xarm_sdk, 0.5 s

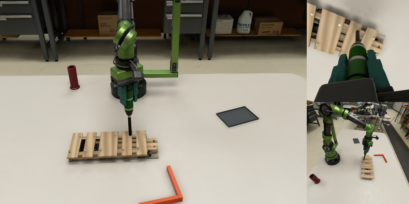R 371 24 197, 0 0 -100, -56 83 0, 31. Camera 1177 86 723, -83 2 -56, 3 100 0
arm.set_servo_cartesian([371.3, 24.1, 196.9, -179.8, 0.0, -145.8])
arm.set_gripper_position(281)

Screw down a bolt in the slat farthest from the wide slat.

arm.set_servo_cartesian([372.4, 27.5, 211.8, -179.9, -0.1, -143.3])
arm.set_gripper_position(2)
